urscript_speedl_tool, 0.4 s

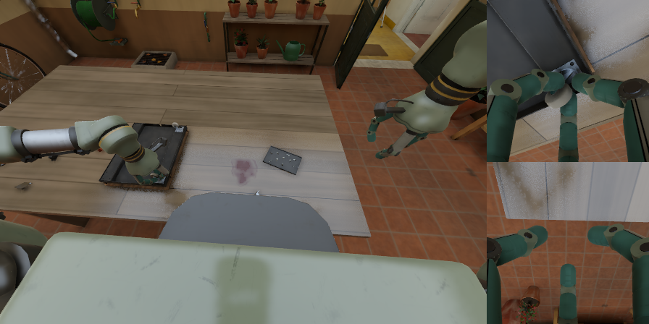R 369 339 264, 0 100 0, 54 0 84, 46, tips 0 -31 147, 26 16 147, -27 16 147. L -317 536 274, -2 100 3, 100 2 -9, 11, tips 0 13 144, 12 -6 144, -12 -6 144. Base. Camera 1359, 0 85 53, 100 0 0

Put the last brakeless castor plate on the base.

speedl(in_tool([0.000, 0.000, 0.000, 0.00, 0.00, 0.00]), a=5) # right
rq_move(173) # right
set_thumb([0.000, 0.000, 0.000]) # right
set_index([0.000, 0.000, 0.000]) # right
set_middle([0.000, 0.000, 0.000]) # right
speedl(in_tool([0.001, -0.002, 0.004, 0.00, 0.00, 0.00]), a=5) # left
rq_move(255) # left
set_thumb([0.000, 0.001, 0.003]) # left
set_index([0.003, -0.001, 0.003]) # left
set_middle([-0.003, -0.001, 0.003]) # left
set_base([0.000, 0.000, 0.000])
